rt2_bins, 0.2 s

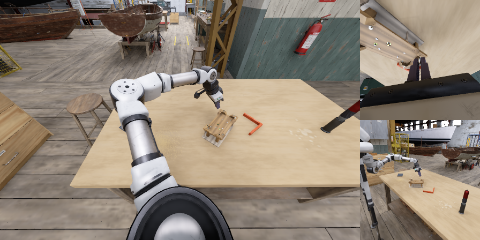R 800 -221 138, 9 -43 -90, 96 29 -4, 6. Base. Head 0 46. Camera 250 0 588, 69 0 -72, 0 -100 0

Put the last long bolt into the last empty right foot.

0 130 116 118 121 122 126 255 128 128 128 128 128
